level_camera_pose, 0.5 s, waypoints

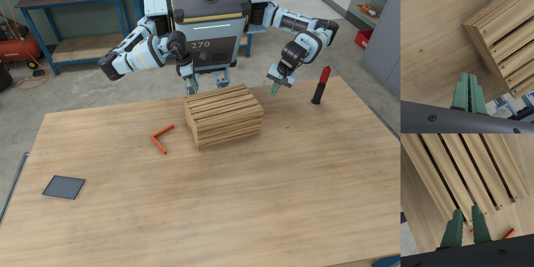R -51 675 919, 29 96 -4, 5 -6 -100, 16. L 291 725 922, -20 97 11, -86 -23 46, 2. Base. Camera 931, -3 73 69, 100 4 0
R487669480529596496505494400016 L573681481480597511414477546002 B500500500

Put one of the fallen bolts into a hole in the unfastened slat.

R508670481540591491494493400016 L576682481470592525405469499000
